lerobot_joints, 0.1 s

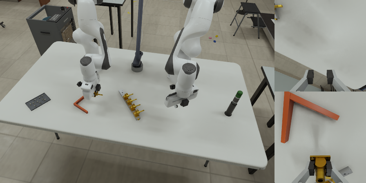R joints 58 7 -35 156 18 20 -81, 432 -224 92, -2 2 -100, -100 5 2, 21. L joints -122 6 123 146 -8 37 42, 510 348 191, 0 0 -100, -57 82 0, 26. Camera 1295 226 1075, -69 -12 -72, -19 98 2
{"right_j1.pos": 58.0, "right_j2.pos": 7.2, "right_j3.pos": -35.1, "right_j4.pos": 155.7, "right_j5.pos": 17.6, "right_j6.pos": 20.0, "right_j7.pos": -80.6, "right_grip.pos": 27, "left_j1.pos": -121.9, "left_j2.pos": 5.7, "left_j3.pos": 122.6, "left_j4.pos": 146.3, "left_j5.pos": -7.7, "left_j6.pos": 37.0, "left_j7.pos": 42.0, "left_grip.pos": 33}

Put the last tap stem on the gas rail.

{"right_j1.pos": 61.3, "right_j2.pos": 5.7, "right_j3.pos": -31.3, "right_j4.pos": 157.2, "right_j5.pos": 14.1, "right_j6.pos": 18.9, "right_j7.pos": -81.5, "right_grip.pos": 1, "left_j1.pos": -121.9, "left_j2.pos": 5.8, "left_j3.pos": 122.7, "left_j4.pos": 146.3, "left_j5.pos": -7.8, "left_j6.pos": 37.0, "left_j7.pos": 42.0, "left_grip.pos": 33}
